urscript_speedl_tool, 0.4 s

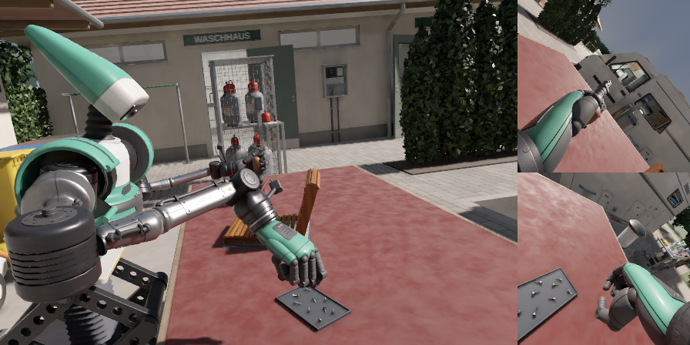R 45 371 608, 1 100 0, 83 -1 -55, 5, tips 18 33 107, 18 62 108, 6 43 74, -10 40 66, -21 39 59. L 3 296 1448, 79 -1 -61, -61 1 -79, 0, tips 66 -95 79, 23 -55 85, 5 -54 86, -12 -53 86, -30 -59 85. Base. Camera 481, -2 22 97, 100 9 0

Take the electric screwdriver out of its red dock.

speedl(in_tool([0.000, 0.000, 0.000, 0.00, 0.00, 0.00]), a=5) # right
rq_move(243) # right
set_thumb([0.000, 0.000, 0.000]) # right
set_index([0.000, 0.000, 0.000]) # right
set_middle([0.000, 0.000, 0.000]) # right
set_ring([0.000, 0.000, 0.000]) # right
set_little([0.000, 0.000, 0.000]) # right
speedl(in_tool([0.012, -0.012, 0.019, 0.00, 0.00, 0.00]), a=5) # left
rq_move(254) # left
set_thumb([0.000, 0.000, 0.000]) # left
set_index([-0.001, 0.003, -0.002]) # left
set_middle([0.000, 0.002, -0.001]) # left
set_ring([0.000, 0.000, 0.000]) # left
set_little([0.002, 0.001, -0.003]) # left
set_base([0.000, 0.000, 0.000])
